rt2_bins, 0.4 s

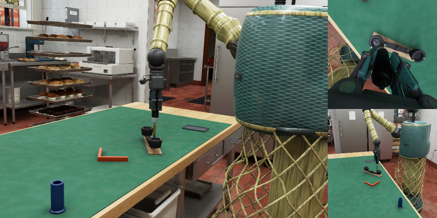R 488 -267 226, -3 -1 -100, 6 -100 1, 32. Base. Camera 775 1249 523, -21 -96 -20, -98 20 5

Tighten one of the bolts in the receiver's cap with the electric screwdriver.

0 128 128 128 128 128 128 204 128 128 128
